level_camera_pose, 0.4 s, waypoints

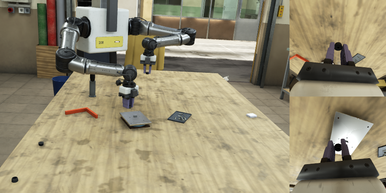R -55 539 1510, -1 100 0, 67 0 74, 20. L 43 444 1895, -1 100 0, 100 1 -10, 21. Base. Camera 633, 2 31 95, 100 -6 0
R486635628499600500567500574020 L511611724499600500600501490021 B500500500

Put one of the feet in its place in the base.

R489638609499600500573500568000 L511611724499600500600501490000
